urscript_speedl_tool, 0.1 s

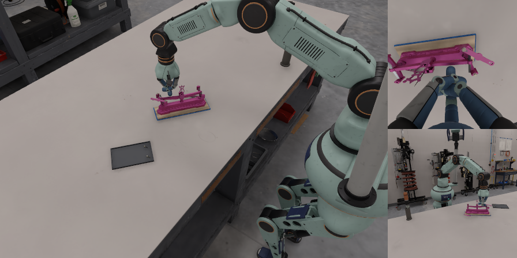R -104 750 913, 0 100 0, -94 0 35, 29, tips 0 22 129, -33 -16 116, 6 -7 141. Base. Camera 836, 0 73 69, 100 1 0

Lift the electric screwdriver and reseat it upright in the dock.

speedl(in_tool([0.001, -0.001, -0.034, 0.00, 0.00, 0.00]), a=5)
rq_move(215)
set_thumb([0.000, 0.000, 0.000])
set_index([0.000, 0.000, 0.000])
set_middle([-0.012, 0.004, -0.001])
set_base([0.000, 0.000, 0.00])
